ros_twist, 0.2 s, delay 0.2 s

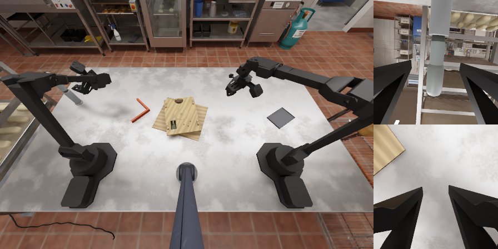R 398 -241 902, 14 11 -98, 65 -76 0, 30. L 455 632 914, 1 98 -21, -100 0 -3, 56. Head 0 60. Camera -93 0 1412, 50 0 -87, 0 -100 0

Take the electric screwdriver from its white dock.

right_twist: {linear: {x: 0.000, y: 0.000, z: 0.000}, angular: {x: 0.00, y: 0.00, z: 0.00}}
right_gripper: {position: 0.030}
left_twist: {linear: {x: 0.000, y: 0.067, z: -0.015}, angular: {x: 0.02, y: 0.02, z: 0.01}}
left_gripper: {position: 0.056}
head: {pan: 0.00, tilt: 0.00}
